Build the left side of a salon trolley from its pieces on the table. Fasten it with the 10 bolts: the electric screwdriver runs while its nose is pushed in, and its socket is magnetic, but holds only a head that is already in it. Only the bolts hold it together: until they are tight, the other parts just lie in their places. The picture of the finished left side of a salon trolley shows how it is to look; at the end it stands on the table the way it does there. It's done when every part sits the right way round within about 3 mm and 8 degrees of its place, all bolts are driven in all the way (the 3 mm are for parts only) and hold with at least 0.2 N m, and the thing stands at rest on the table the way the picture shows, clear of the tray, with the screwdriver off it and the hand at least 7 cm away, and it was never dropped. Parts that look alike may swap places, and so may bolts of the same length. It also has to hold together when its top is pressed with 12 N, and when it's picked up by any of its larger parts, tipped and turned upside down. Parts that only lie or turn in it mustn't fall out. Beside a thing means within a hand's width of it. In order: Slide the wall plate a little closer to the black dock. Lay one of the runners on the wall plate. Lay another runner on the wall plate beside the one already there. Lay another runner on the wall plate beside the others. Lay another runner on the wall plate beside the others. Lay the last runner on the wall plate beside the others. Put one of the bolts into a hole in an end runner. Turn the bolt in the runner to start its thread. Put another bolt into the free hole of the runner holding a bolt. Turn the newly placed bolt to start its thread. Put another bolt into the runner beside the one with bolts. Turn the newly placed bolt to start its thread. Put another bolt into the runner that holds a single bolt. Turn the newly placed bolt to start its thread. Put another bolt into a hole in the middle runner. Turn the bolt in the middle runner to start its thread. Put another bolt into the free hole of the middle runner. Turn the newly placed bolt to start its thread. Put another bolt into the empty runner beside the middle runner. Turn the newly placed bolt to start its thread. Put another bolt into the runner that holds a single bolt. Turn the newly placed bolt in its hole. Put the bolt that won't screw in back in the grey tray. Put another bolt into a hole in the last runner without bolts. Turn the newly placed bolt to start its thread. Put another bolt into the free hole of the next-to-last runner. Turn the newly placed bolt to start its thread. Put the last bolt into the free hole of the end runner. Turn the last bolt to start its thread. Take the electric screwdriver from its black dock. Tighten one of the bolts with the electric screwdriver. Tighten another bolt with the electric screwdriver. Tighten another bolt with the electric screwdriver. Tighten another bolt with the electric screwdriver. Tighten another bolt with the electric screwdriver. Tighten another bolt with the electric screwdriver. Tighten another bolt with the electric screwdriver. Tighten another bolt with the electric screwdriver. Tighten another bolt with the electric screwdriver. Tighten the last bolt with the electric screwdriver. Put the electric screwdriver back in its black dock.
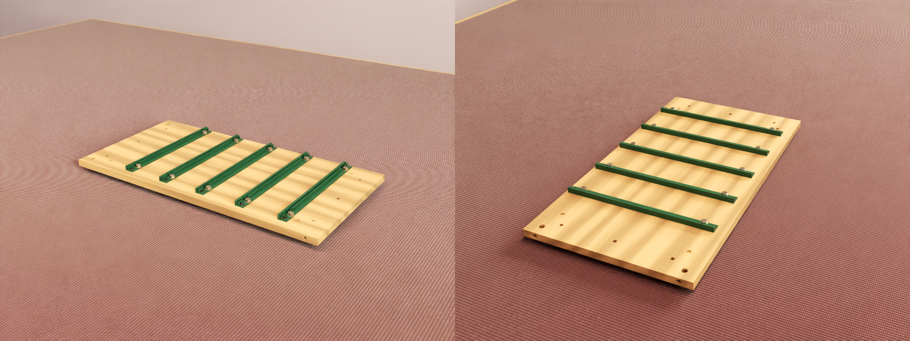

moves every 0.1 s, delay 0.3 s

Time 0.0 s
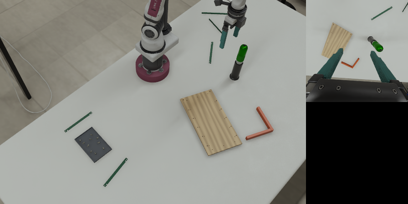C557 R579756494501600499570500571080

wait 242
R500498500
R500496500
R500494500
R500495499
R500499498
R501505494500501500500
R501512486500502500500
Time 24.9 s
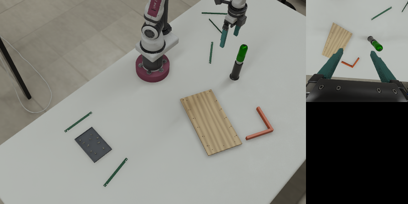C557 R579754493501600499570500571080

R501519476500503500460
R502525466500504500460
R502528459499505500460
R502530455499506500460
R501531452499507499460
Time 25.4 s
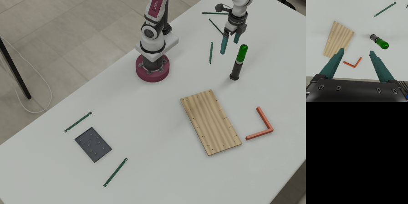C557 R580762484500600500573500568060

R499531451499506499468
R498531452498506500500
R498531452498506500500
R497532452498506499500
R495531452499506499500
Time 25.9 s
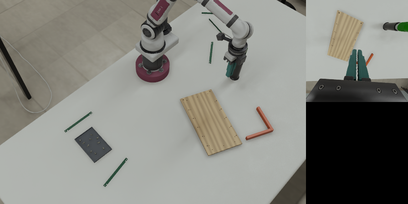C557 R579778460500600500580500560000

R493531452499507500500
R492531452498507500500
R491531452498506499500
R490530452498506499500
R488531452498506500500
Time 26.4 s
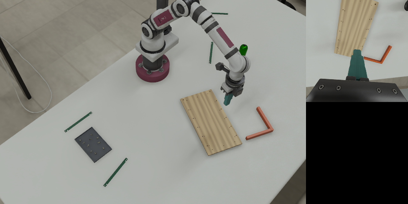C557 R576794435500600500586500550000

R487531452498506500500
R487532454498506500500
R487532459498506499500
R488532466498505499500
R491531474
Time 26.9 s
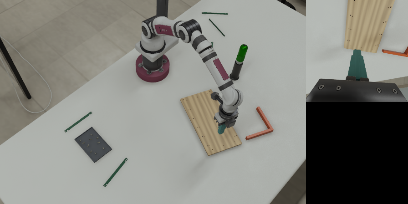C557 R571808413500600500591500542000

R494528483499502500500
R497524491
R499518496
R500511498
hold
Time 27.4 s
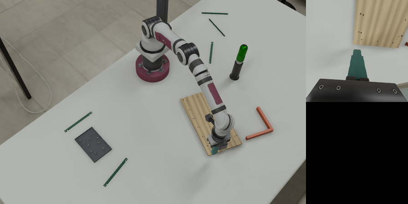C557 R566824400501600499593500536000

R500501500
hold
hold
hold
hold
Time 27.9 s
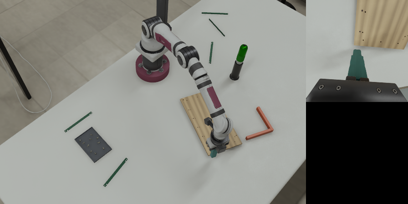C557 R565828399501600499593500536000

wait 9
R501502500
R502506499
R502510499499500500500
R501511500
R500510500
R500508501
R500505501
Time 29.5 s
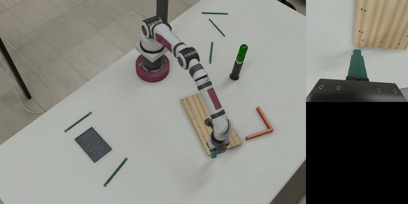C557 R566830399501600498593500536000

R500502502
R497501504501501500500
R494500507501502500500
R489500511501504501500
R486500513501507501500
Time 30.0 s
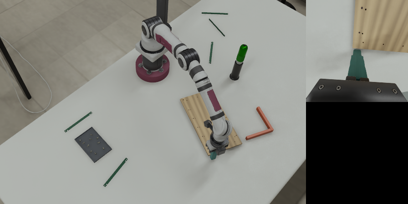C557 R566834400501600498593500536000

R484500514501508500500
R484500516501508500500
R484500516500508501500
R484501516501509501500
R484500517501509500500
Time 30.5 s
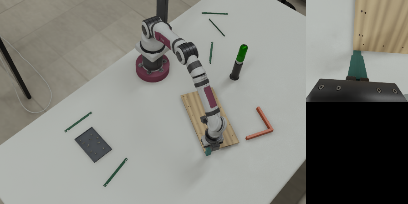C557 R560834406501600499597500526000

R485500517501508500500
R486500517501508501500
R487500518501508501500
R488500517500508500500
R490499514500507500500
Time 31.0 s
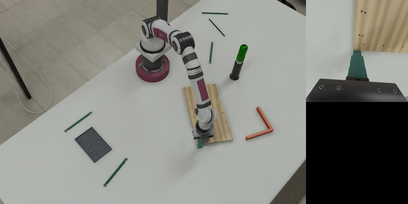C557 R552834414501600499599499511000

R493499510501505501500
R496500506
hold
R500500501500500500500
hold
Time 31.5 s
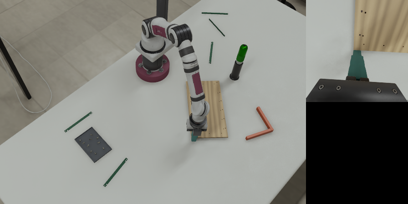C557 R547834421500600499600500499000

hold
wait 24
R500500499
R499499497
R499496496
R500492496
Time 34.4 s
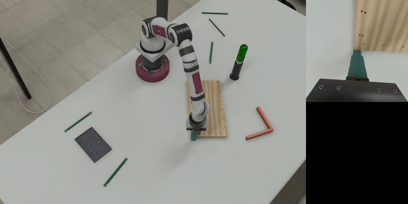C557 R547834421500600499600500499000

R500490497
R500492498
R498491498500501500524
R495487498
R487486494500503500500
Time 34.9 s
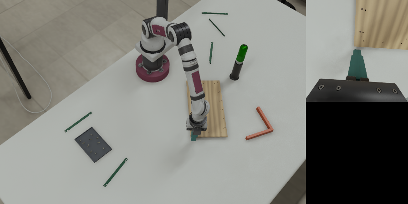C557 R547831420500600499600500499000

R477489489501505500500
R467493484501507500500
R460497481500508500500
R455499478499509500500
R454500477500510501500
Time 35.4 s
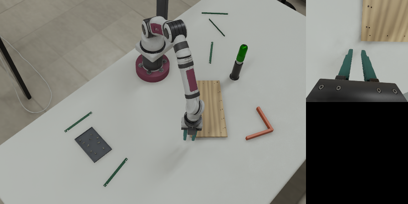C557 R537825415500600500600500492024

R453501478500510501500
R452501478500510501500
R453501478499510501500
R453501478499510501500
R452502479499509501500
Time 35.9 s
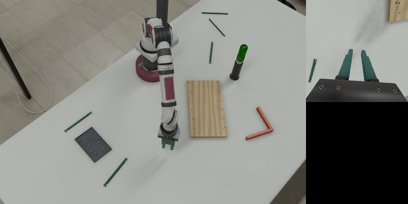C557 R513824404501600500597499475024

R451503479500509501500
R451505480500510501500
R452507481499510501500
R452508482499510501500
R453509482499510501500
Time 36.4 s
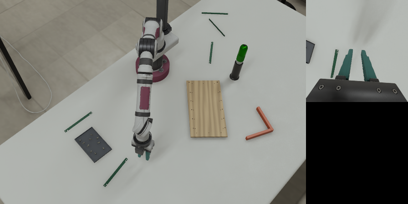C557 R491825394501600500592499460024

R457509485499508501500
R466508488499507501500
R476506491499505501500
R486504495
R493502497
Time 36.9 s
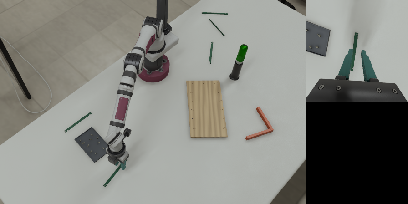C557 R466829386500600500583500444024

hold
hold
hold
R500500500500501500500
hold
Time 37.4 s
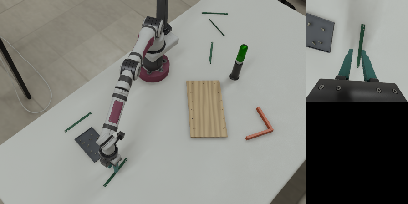C557 R462831384500600499582500443024

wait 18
R501500499
R505502497
R509505495500499500500
R511506494
R510506494
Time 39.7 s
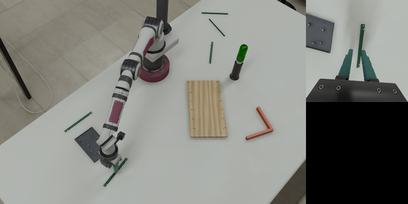C557 R462831384500600499581500442024

R506505496
R502505498
R500505500
R499504500
R499503500
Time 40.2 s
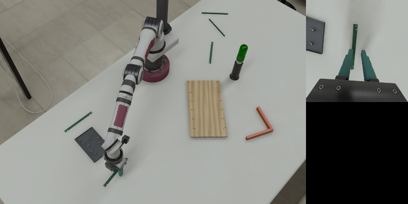C557 R467833382500600499582500443024

R499503500
R498503501
hold
R498503501
R497503502
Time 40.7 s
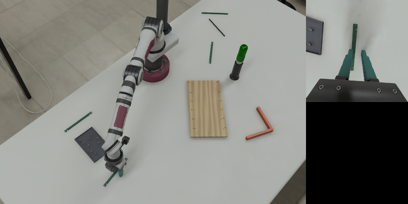C557 R466835382500600499582500443024

R496503502
R495503503
R495502503
R494498504
R492496505
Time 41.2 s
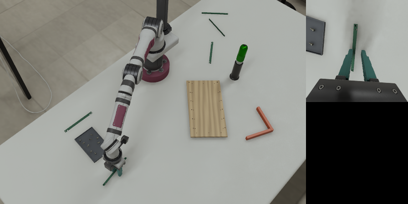C557 R465835383500600499582500443024

R491497506
R493498505
R495500504
R496500503
R497500502
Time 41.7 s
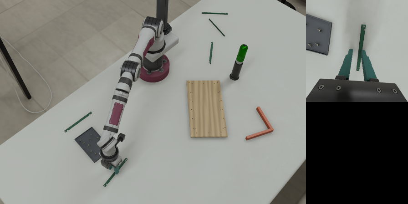C557 R462834385500600499582500443024

R497500502
R497500502
R497499502
R498499502
R500499501
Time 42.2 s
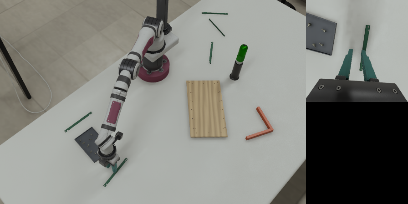C557 R459834387500600499582500443024

R502499499
R504498497
R505498496
R506499496
R506500496
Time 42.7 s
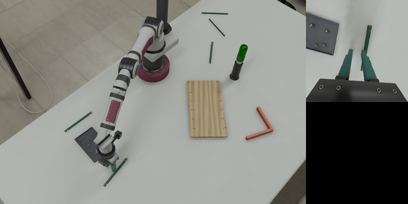C557 R459834387500600499582500443024

hold
hold
hold
hold
hold
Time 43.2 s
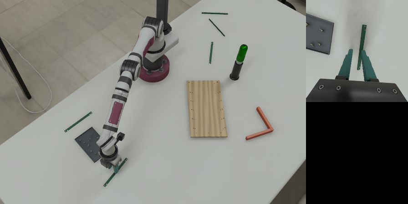C557 R462833385500600499582500443024

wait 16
R502500499
R506500496
R509499494
R511499493
R510500493
R506503495
R502505498
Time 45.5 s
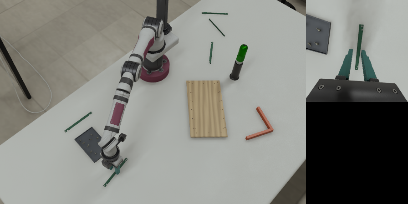C557 R464833383500600499582500443024

R500504500
R499503500
R499502500
R499503500
R499503501
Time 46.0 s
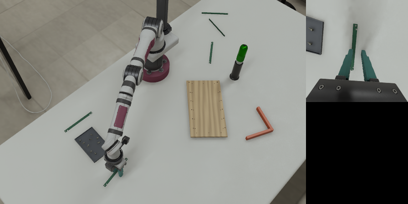C557 R466834382500600499582500443024

R498503501
R498503502
R497503502
R497503503
R496503503
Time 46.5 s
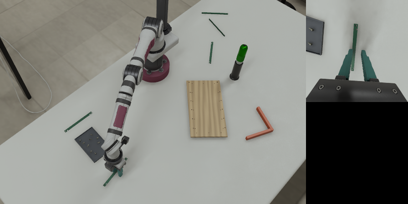C557 R466835382500600499582500443024

R496501503
R494498504
R492497506
R491497506
R493498505
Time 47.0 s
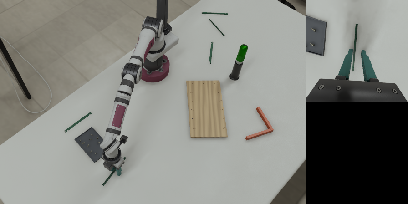C557 R464835383500600499582500443024

R495499504
R496500503
R496500502
R497500502
R497500502
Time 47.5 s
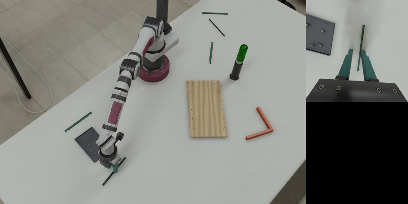C557 R460834386500600499582500443024

R497500502
hold
R500499501
R502498499
R504497497
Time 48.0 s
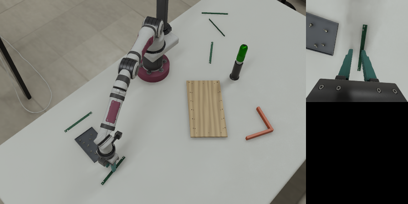C557 R459834387500600499582500443024

R506498496
R507499496
R506500496
hold
R501500499
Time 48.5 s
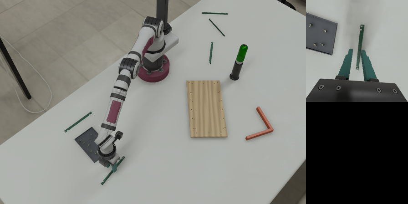C557 R461833386500600499582500443024

hold
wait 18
R500500500500500500496
R501503499
R501505499500500500496
R501505500
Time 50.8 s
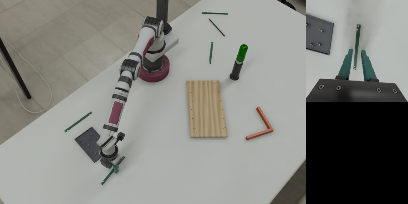C557 R462833385500600499582500443024

R500505500500500500497
hold
hold
R500500500
R500500500500500500496
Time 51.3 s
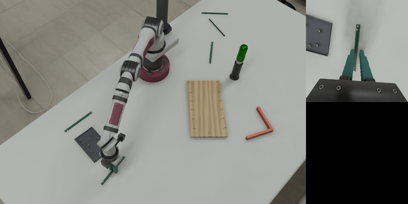C557 R462836385500600499582500443014

hold
R500500500500500500497
hold
R500500500500500500497
hold
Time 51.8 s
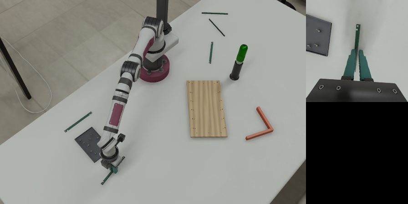C557 R462836385500600499582500443004

hold
R500500500500500500505
hold
hold
hold
hold
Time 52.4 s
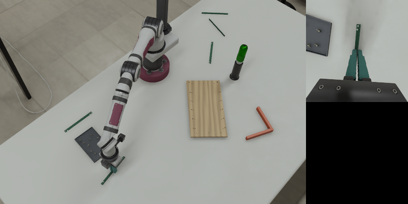C557 R462836385500600499582500443004

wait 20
R500497500
R502492501500499500500
R506484502500496500500
R514478505500492500500
R526478509501486500500
R536482513501479500500
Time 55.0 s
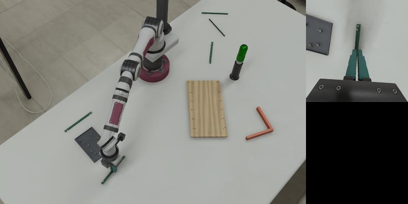C557 R463833385500600499583500444004

R544489517501474500500
R547495520501472499500
R549499521501471499500
R550500522501470499500
R550500524501470499500
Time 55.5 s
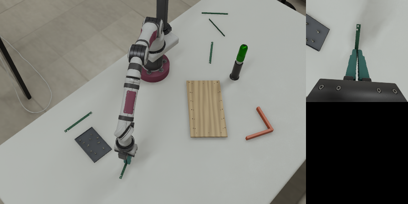C557 R482825392499600498598501479004

R549500525501471499500
R549500526501470500500
R549500526501470500500
R548500526501470499500
R548500526501470499500
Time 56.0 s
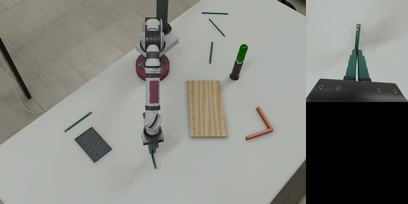C557 R504825403500600498596501527004

R547501526501471499500
R546501527501471499500
R546500527501470499500
R547500527501470499500
R547501526501470499500
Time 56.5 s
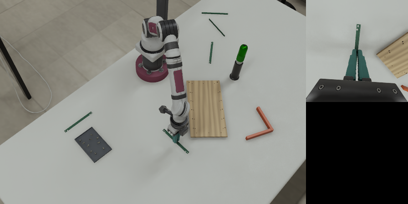C557 R531825417500600499565501576004

R547501524501471499500
R545504523501473499500
R540507521501476499500
R530511516501481499500
R520513510501488499500
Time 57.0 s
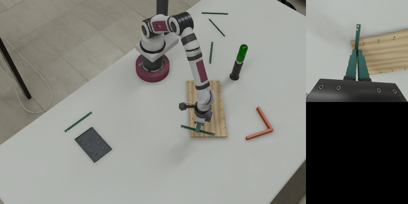C557 R555825430500600499519501598004

R510510505500494499500
R504506502
hold
hold
R500500500
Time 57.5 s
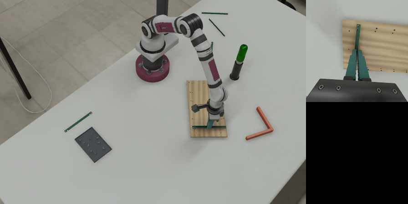C557 R565830435500600500499500600004

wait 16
R500501500
R500502500
R500503501
R500503501
R500503500
R500503500
R500502500
